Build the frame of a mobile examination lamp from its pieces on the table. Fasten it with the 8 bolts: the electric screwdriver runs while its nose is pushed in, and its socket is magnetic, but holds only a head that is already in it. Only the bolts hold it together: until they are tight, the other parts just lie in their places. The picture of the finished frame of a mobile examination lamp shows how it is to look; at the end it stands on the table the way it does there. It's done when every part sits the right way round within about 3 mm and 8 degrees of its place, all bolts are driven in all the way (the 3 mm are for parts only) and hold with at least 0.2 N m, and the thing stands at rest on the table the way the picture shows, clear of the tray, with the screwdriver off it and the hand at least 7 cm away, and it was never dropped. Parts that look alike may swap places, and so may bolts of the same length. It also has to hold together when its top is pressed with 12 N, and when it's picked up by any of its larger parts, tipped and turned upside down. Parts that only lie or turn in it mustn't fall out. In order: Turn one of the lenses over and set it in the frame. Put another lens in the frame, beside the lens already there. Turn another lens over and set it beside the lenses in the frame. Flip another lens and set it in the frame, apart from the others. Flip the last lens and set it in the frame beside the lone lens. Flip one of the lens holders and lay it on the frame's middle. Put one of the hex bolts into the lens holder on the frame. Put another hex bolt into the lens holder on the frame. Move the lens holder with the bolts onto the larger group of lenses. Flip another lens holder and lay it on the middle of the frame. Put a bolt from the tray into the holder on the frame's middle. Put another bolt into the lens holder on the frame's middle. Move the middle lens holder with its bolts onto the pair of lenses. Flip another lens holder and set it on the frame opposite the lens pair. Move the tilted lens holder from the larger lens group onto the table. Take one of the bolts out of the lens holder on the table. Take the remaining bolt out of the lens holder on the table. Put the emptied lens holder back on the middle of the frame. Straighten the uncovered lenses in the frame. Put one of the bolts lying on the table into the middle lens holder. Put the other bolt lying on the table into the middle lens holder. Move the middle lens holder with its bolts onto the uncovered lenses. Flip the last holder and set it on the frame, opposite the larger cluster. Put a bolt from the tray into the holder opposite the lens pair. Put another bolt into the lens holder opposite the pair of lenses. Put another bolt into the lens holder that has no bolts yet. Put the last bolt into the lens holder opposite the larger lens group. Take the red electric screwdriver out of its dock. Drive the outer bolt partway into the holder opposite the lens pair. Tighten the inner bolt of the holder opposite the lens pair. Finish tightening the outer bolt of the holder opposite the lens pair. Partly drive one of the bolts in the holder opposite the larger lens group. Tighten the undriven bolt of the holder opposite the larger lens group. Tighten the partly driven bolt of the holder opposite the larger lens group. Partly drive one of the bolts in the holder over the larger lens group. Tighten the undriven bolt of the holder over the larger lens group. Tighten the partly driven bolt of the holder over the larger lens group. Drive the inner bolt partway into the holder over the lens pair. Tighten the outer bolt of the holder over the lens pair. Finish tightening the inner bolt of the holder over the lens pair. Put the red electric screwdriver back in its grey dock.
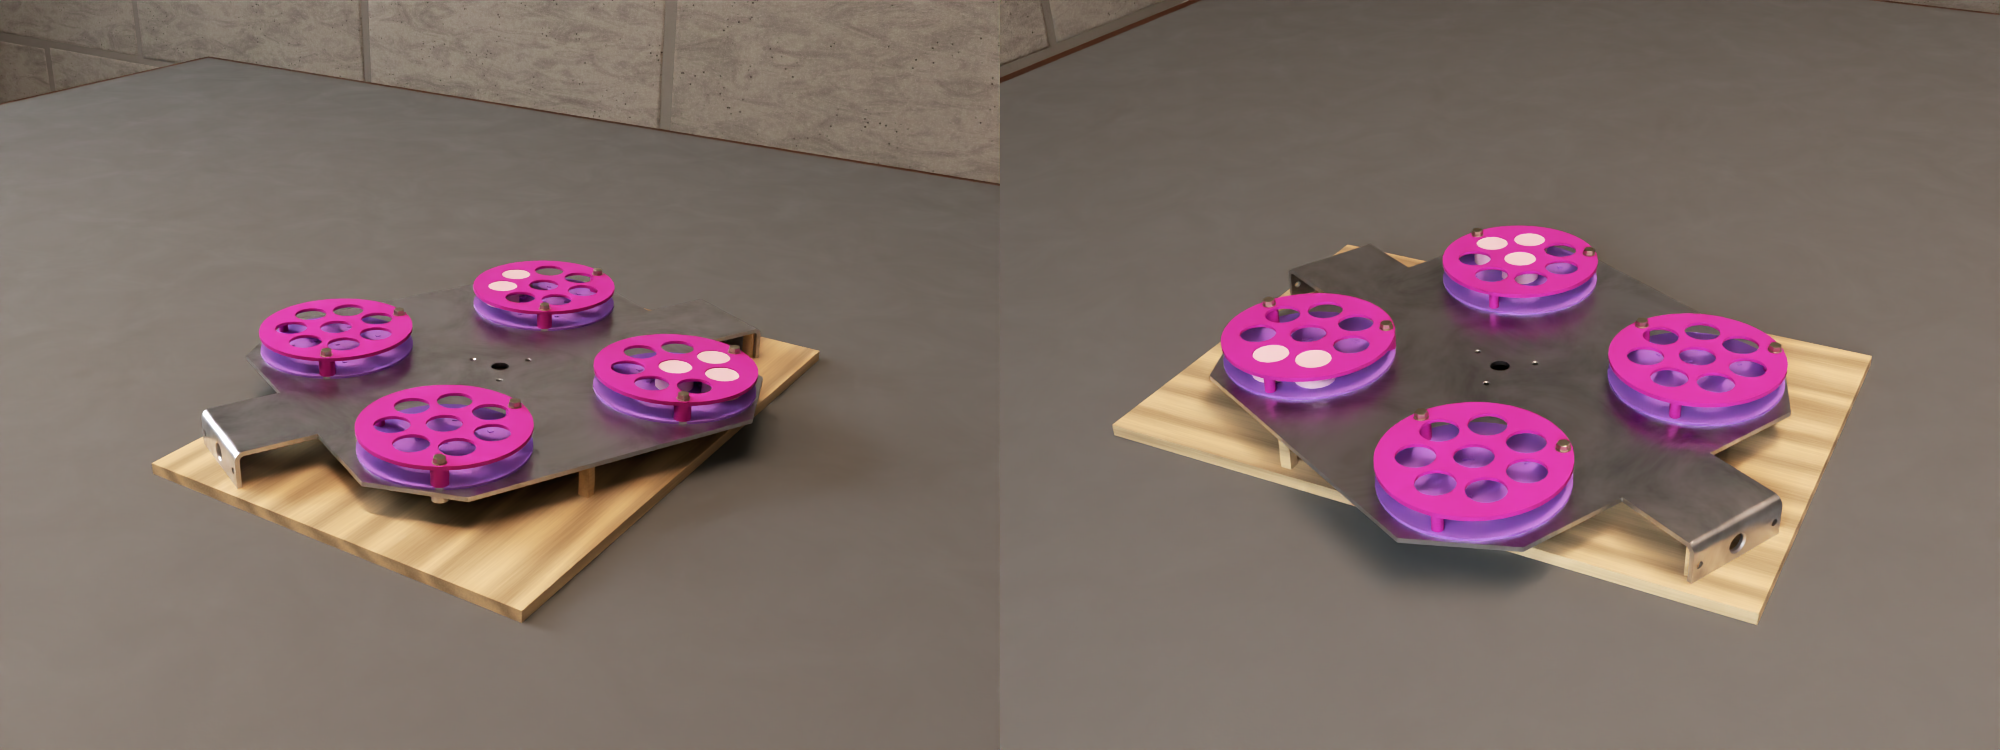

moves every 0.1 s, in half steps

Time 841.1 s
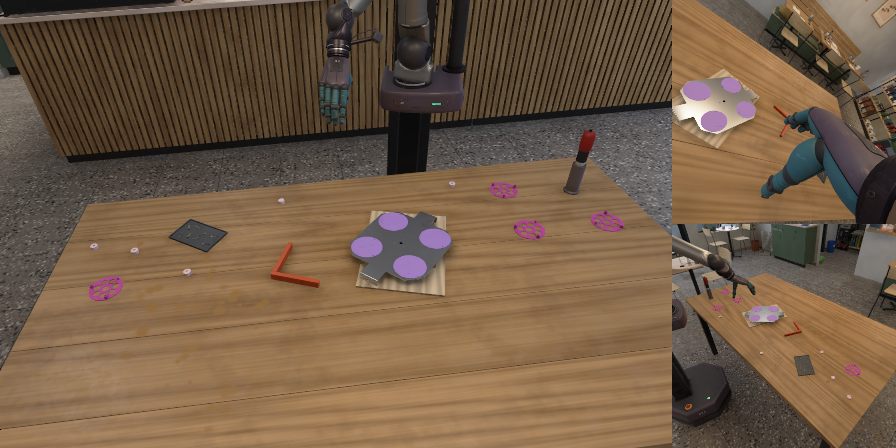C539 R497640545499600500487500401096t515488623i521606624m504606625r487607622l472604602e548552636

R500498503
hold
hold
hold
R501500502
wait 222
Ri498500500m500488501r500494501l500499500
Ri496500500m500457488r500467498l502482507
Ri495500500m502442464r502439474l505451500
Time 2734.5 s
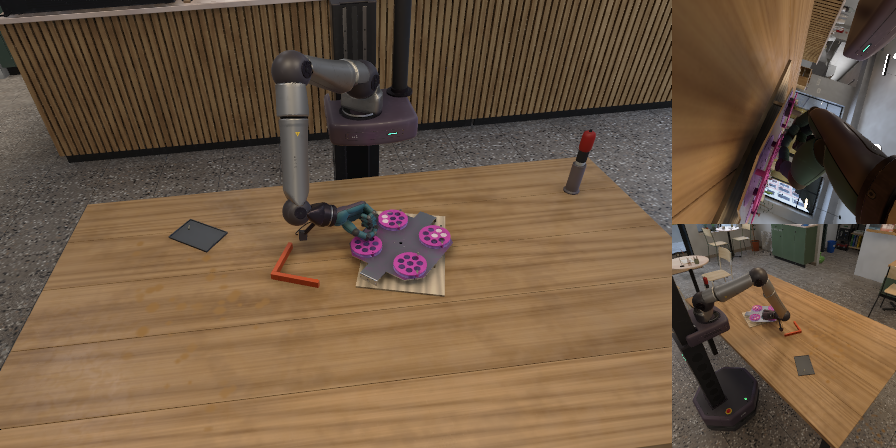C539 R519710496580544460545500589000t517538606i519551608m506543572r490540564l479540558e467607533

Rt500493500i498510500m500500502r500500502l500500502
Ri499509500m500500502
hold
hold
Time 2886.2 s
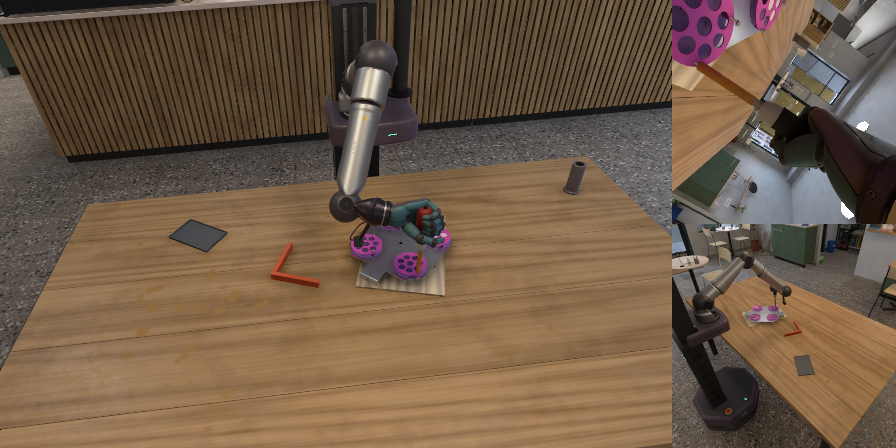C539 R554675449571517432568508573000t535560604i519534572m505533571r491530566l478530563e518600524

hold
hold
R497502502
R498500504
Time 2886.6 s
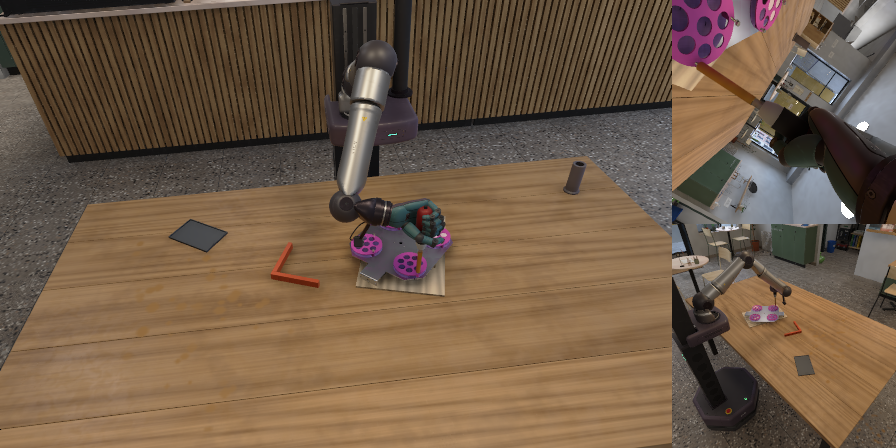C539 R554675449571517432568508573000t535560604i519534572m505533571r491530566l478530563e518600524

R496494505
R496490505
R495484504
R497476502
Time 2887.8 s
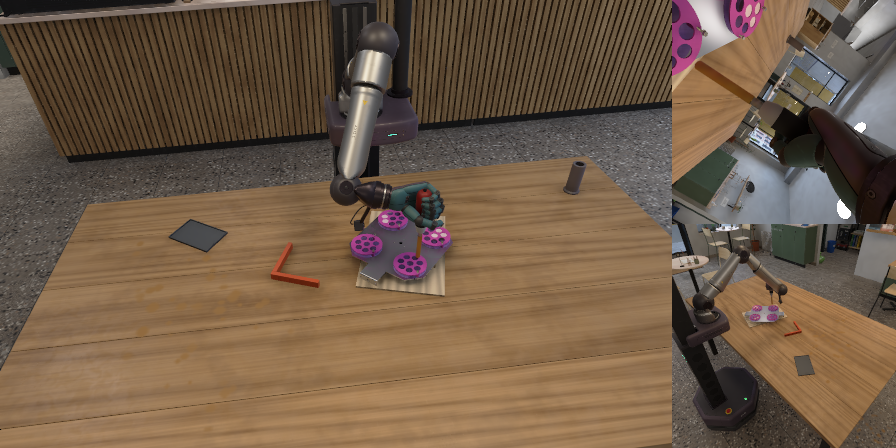C539 R555669459571515431568509572000t535560604i519534572m506533571r491530566l478530563e519591530

R506506563503500500500
R503504545m500511488
R502502526
hold
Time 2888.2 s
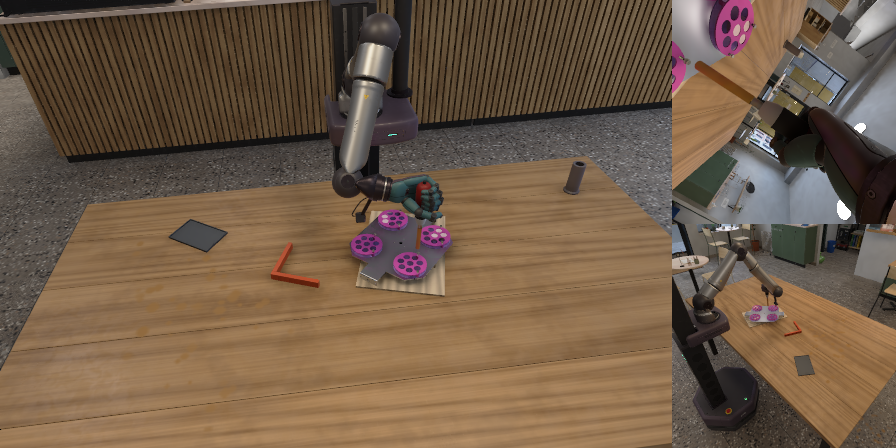C539 R555670467571516431569508572000t535560604i519534572m506533571r491530566l478530563e520587533

hold
hold
R500498503
R500498503500500500500
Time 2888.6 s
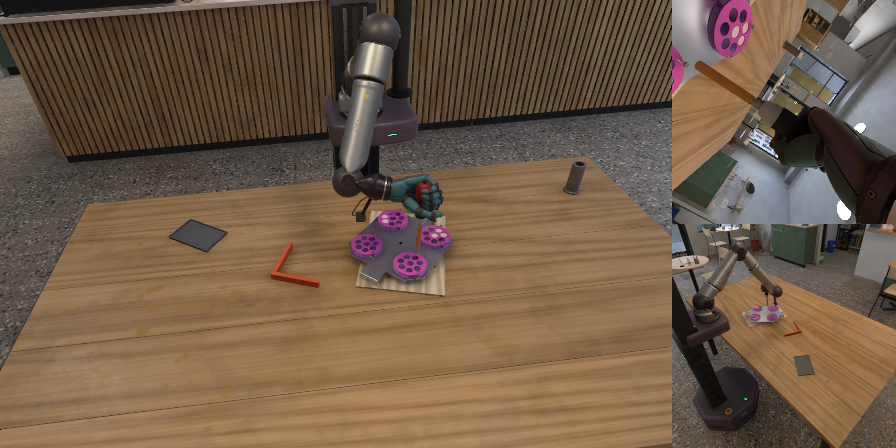C539 R556671468571516431568508572000t535560604i519534572m506533571r491530566l478530563e520587533

hold
hold
Rr499510485
hold
hold
hold
Rm499511488
hold
hold
Rm500511488
Rr499511486
hold
hold
hold
hold
hold
hold
Rm501511488
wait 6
Rm500511488
Rl502510485
Ri501512484
hold
hold
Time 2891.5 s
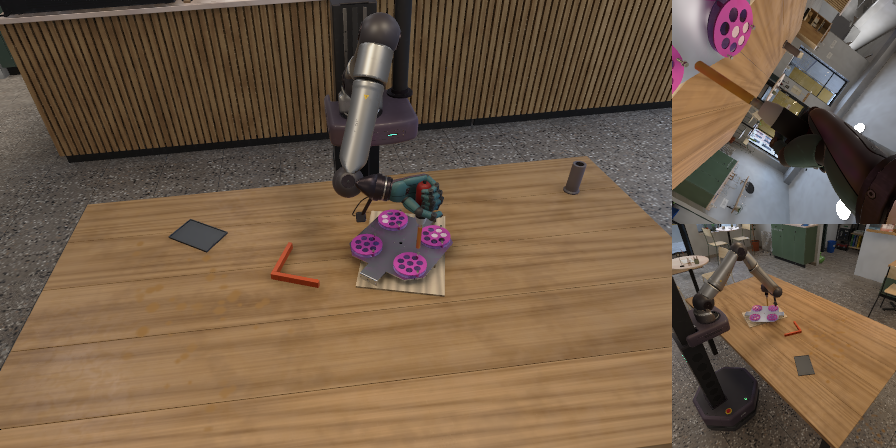C539 R556671468571515431569508572000t535560604i520534572m506533571r491530566l479530562e520587533

hold
Rr500511487
Rl501510486
hold
hold
hold
Rr499511486
hold
hold
hold
hold
hold
Ri500512484
Rm499511488
hold
hold
hold
Rm500511488
hold
hold
hold
Rr499511486
hold
hold
Rm501511488
hold
hold
hold
hold
hold
Rm500511488
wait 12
Rm499511488
hold
hold
R498498501
R498500497
R496504495m500511488
R497508492502498499500
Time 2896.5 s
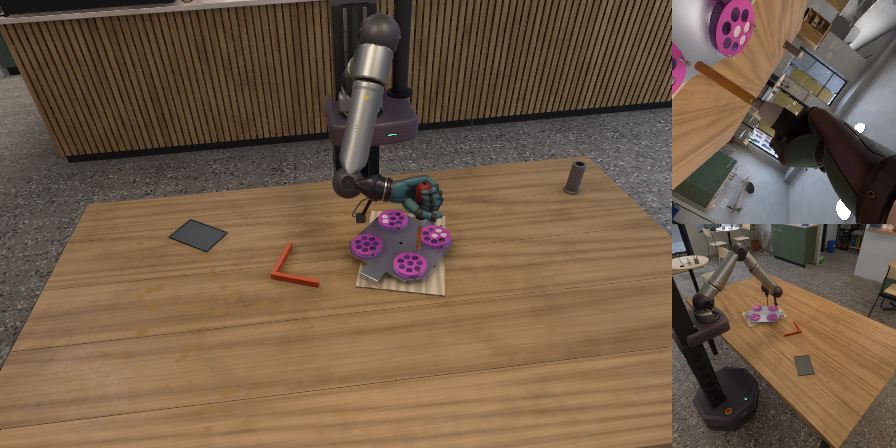C539 R556671467571516431569508572000t535560604i519534572m505533571r491530566l478530563e520588532

R497510492
R498508494l501510487
R498506497
Rm501511488
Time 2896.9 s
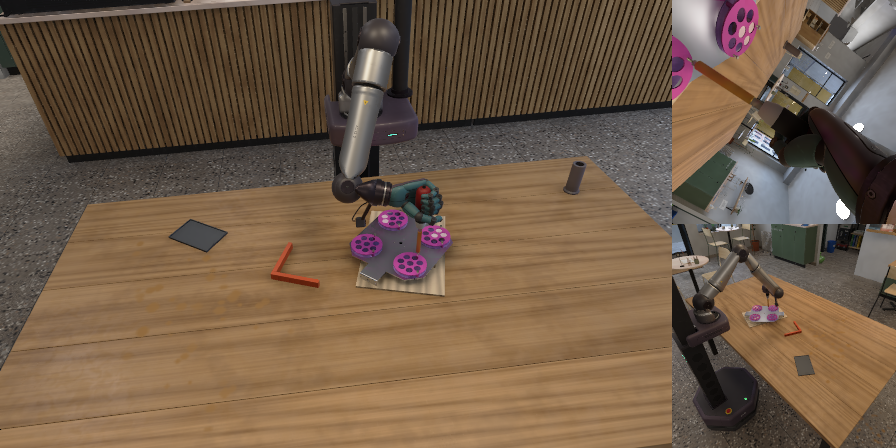C539 R555673466572515432568507573000t535560604i519534572m505533571r491530566l478530563e520590531

Rl501510486
hold
hold
hold
hold
hold
Rr498510486
Rm500511488
hold
hold
hold
Rr499511486
hold
Rr500511486
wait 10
Rl501509485
Rm499510488
hold
hold
hold
Rm500511488
Rl501510486
R501498502
hold
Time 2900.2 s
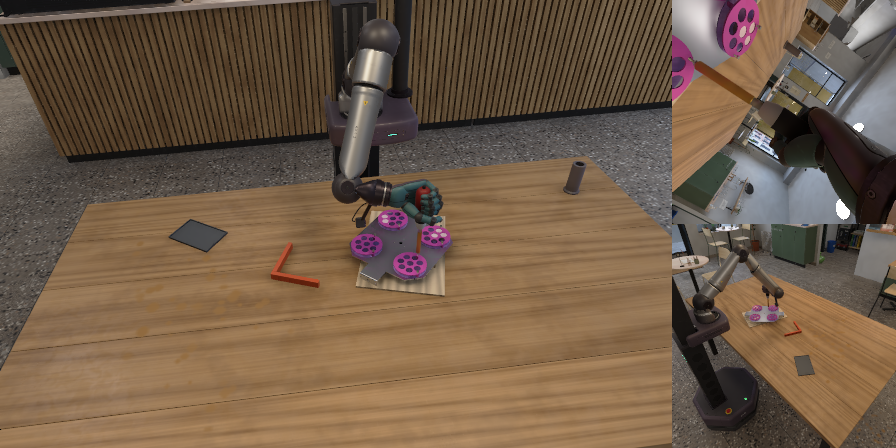C539 R555673466572515432568507573000t535560604i519534572m505533571r491530566l478530562e520590531

hold
hold
Rm501511488
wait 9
Rm500511488
hold
hold
hold
hold
hold
Rl502510486
hold
hold
hold
hold
hold
Rl501510486
Rr499510485
Rm499511488
hold
hold
hold
Rm500511488
Rr499511486
R498504501
R498510501e501514502
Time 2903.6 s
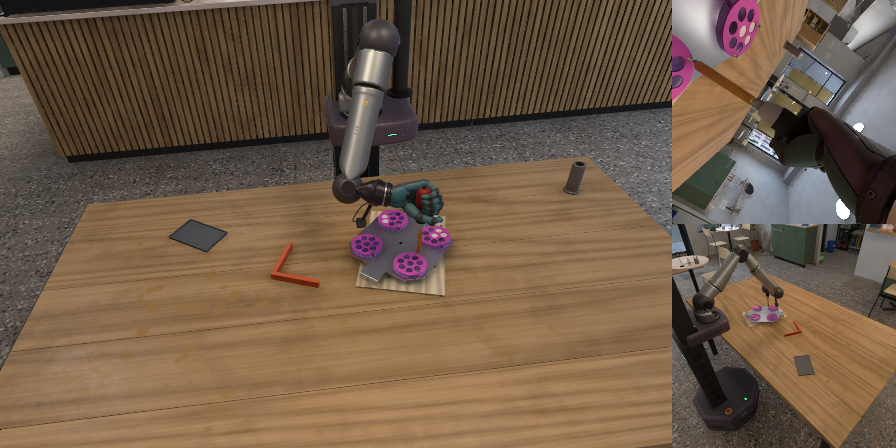C539 R556673466572515432568507573000t535560604i519534572m505533571r491530566l478530563e520590531

R498512501
Rm501511488
hold
hold
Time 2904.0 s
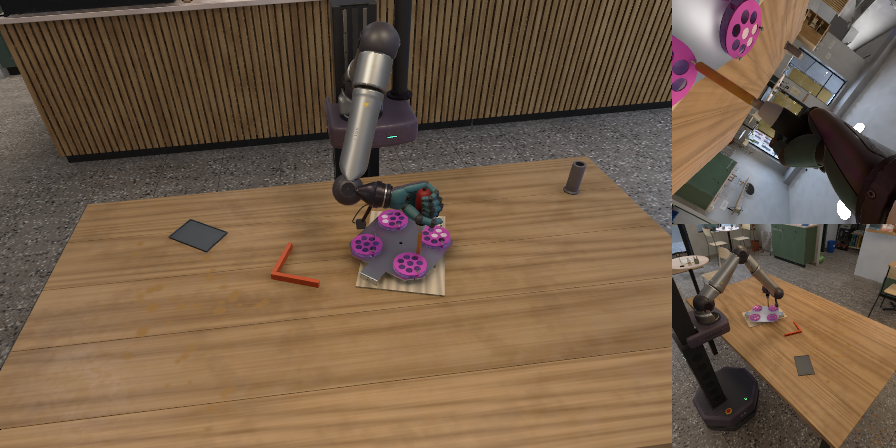C539 R556674466572516432568507573000t535560604i519534572m506533571r491530566l478530562e520592531

hold
hold
hold
hold
hold
hold
Rm500511488
hold
hold
Rr499511487
hold
hold
hold
hold
hold
Rr500511486
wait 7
Rr499511486
hold
hold
Rl501510487
Ri501512484
hold
hold
hold
hold
R497504502l501510486
hold
R497506502
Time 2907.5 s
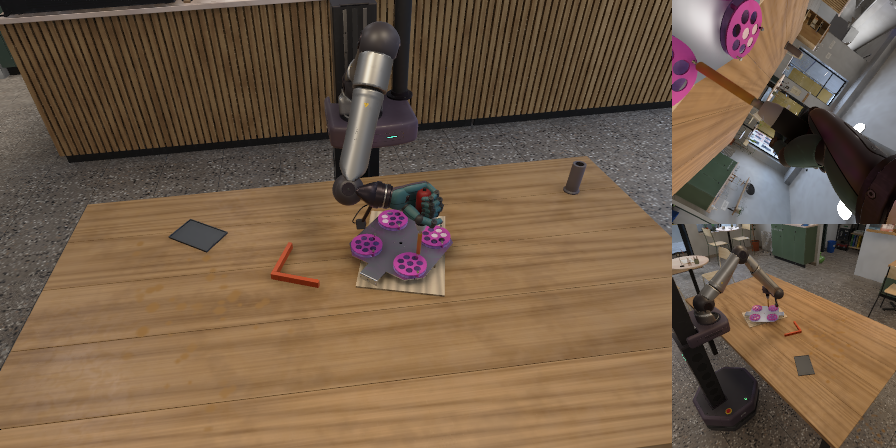C539 R556674466572516432568507573000t535560604i520534572m506533571r491530566l478530563e520592531

hold
R497506502
R497506502
R498506501
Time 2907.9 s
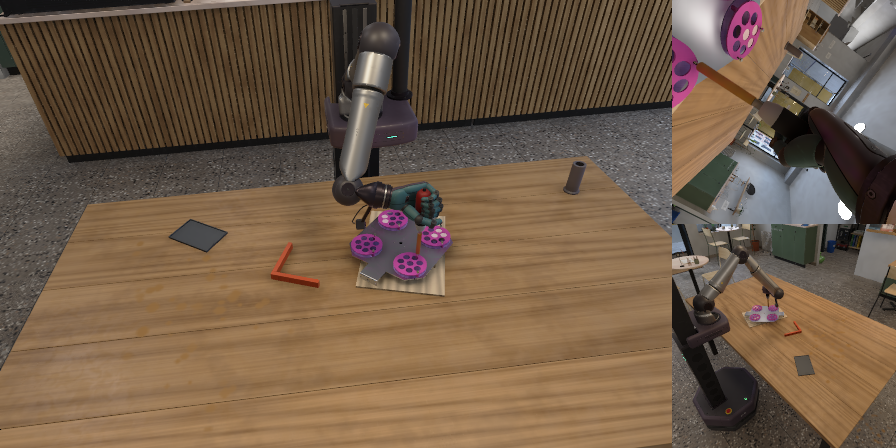C539 R555675466571516432568507573000t535560604i520535572m506533571r491530566l478530563e520592531

R498506501
R498506501
hold
hold
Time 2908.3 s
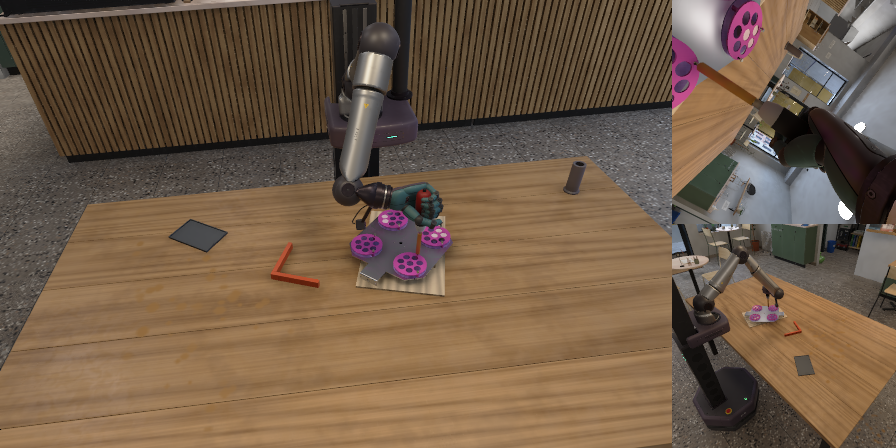C539 R556675466571517432568507573000t535560604i520535572m506533571r491530566l478530563e520592531

hold
hold
hold
Ri500512484
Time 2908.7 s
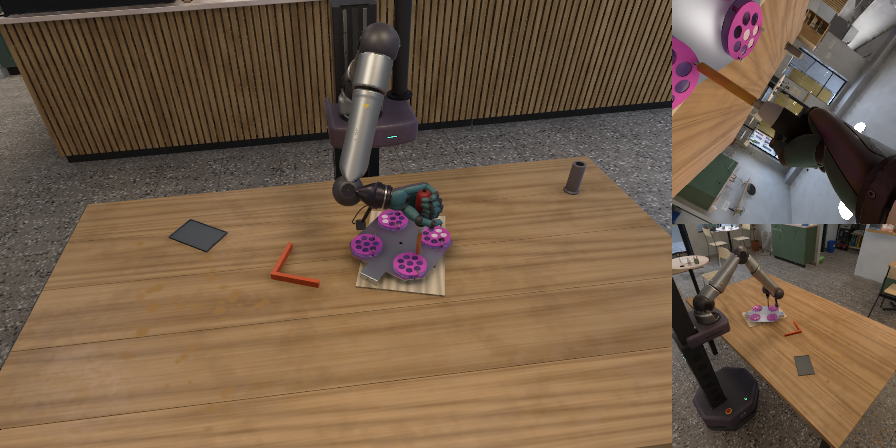C539 R556675466571517432568507573000t535560604i520535572m506533571r491530566l478530563e520592531

hold
hold
hold
hold
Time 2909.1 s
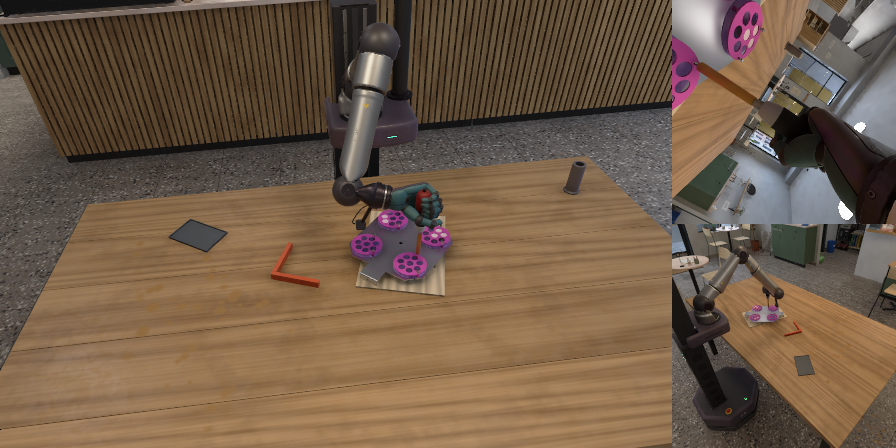C539 R556675466571517432568507573000t535560604i519535572m506533571r491530566l478530563e520592531

hold
hold
hold
hold
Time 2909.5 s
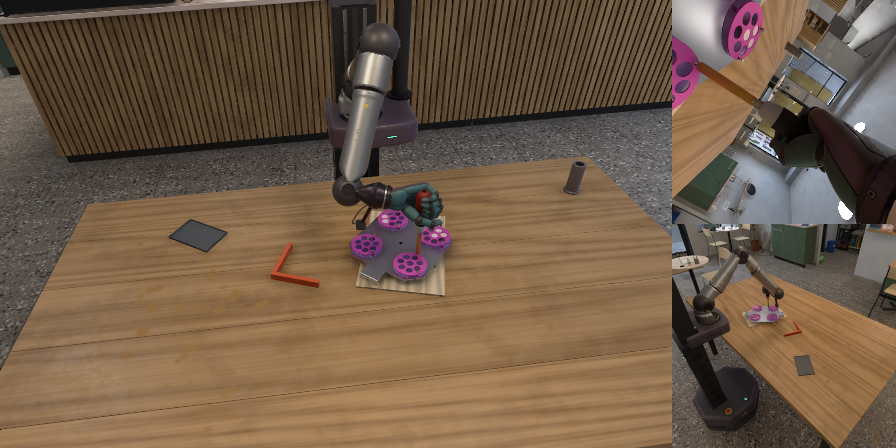C539 R556675466571517432568507573000t535560604i519535572m506533571r491530566l478530563e520592531

hold
hold
hold
hold
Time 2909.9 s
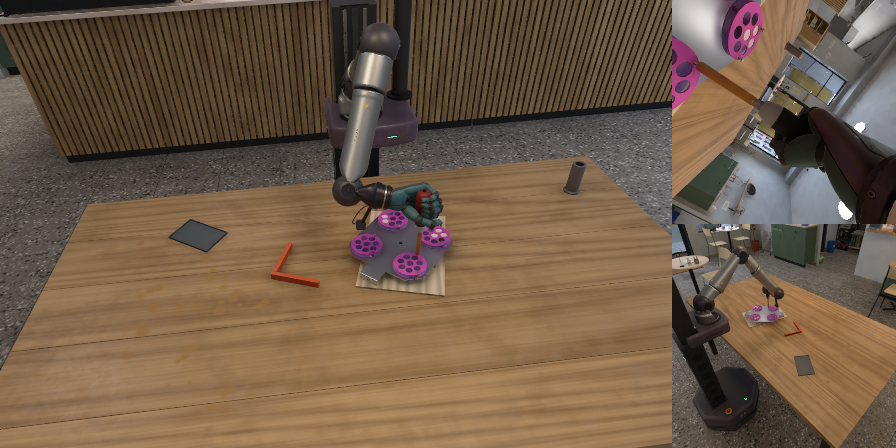C539 R556675466571517432568507573000t535560604i519535572m506533571r491530566l478530563e520592531

hold
hold
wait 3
Rl501509485
hold
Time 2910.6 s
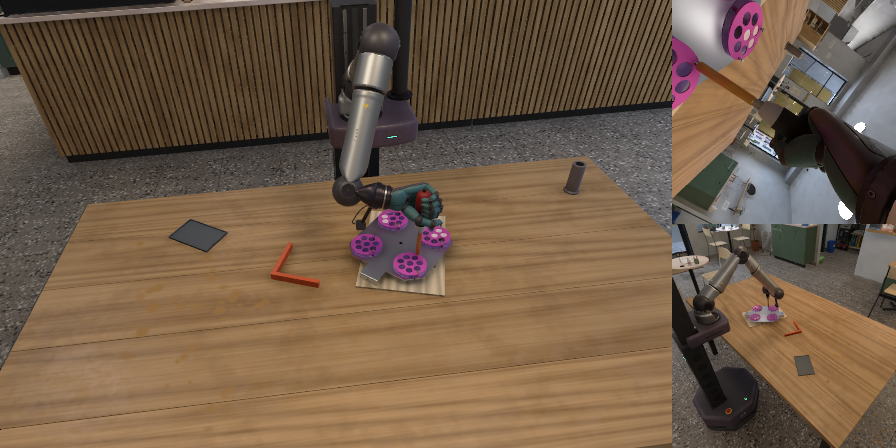C539 R556675466571517432568507573000t535560604i519534572m506533571r491530566l478530562e520592531

hold
hold
Rl501510486
Ri501512484
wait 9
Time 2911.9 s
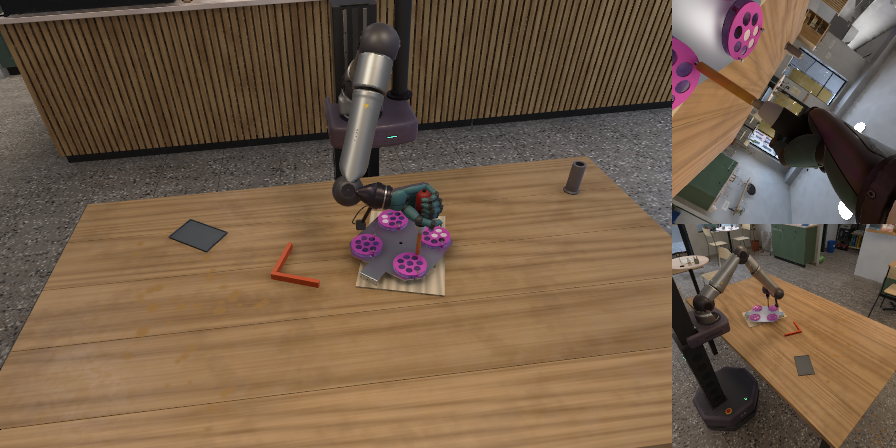C539 R556675466571517432568507573000t535560604i520534572m506533571r491530566l478530562e520592531

hold
hold
Rl502510486
hold
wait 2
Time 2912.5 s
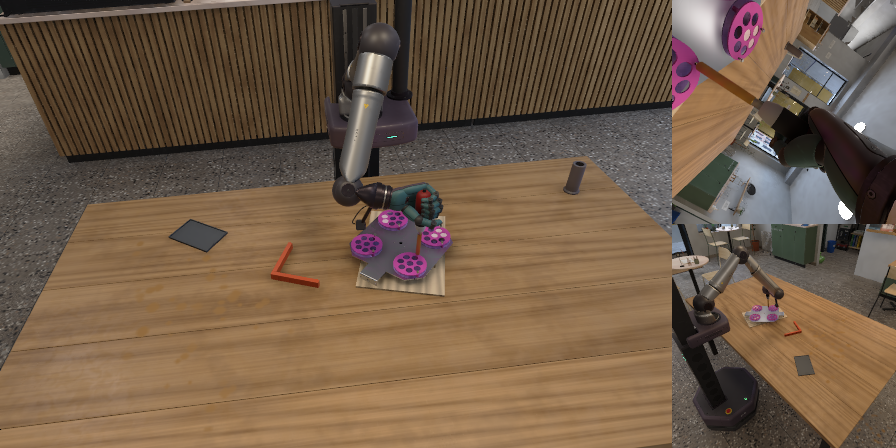C539 R556675466571517432568507573000t535560604i520534572m506533571r491530566l478530562e520592531

R500504503
hold
R501504502
hold
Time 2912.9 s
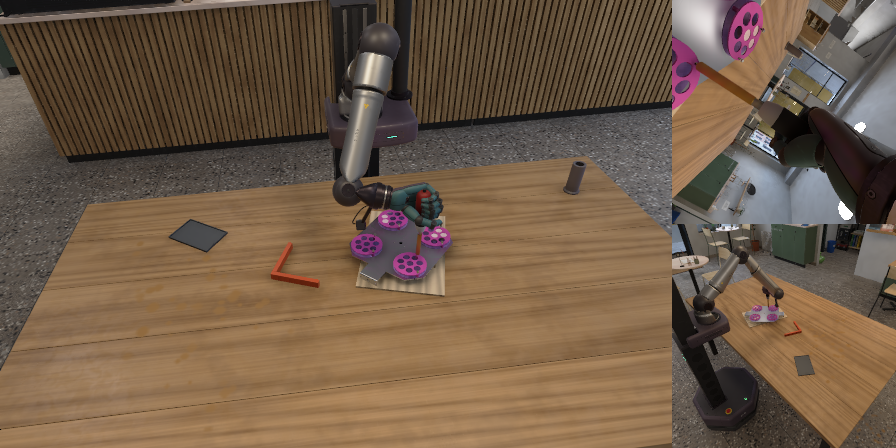C539 R556675466571517432568507573000t535560604i520534572m506533571r491530566l478530562e520592531

hold
R498504501m499511488
hold
hold
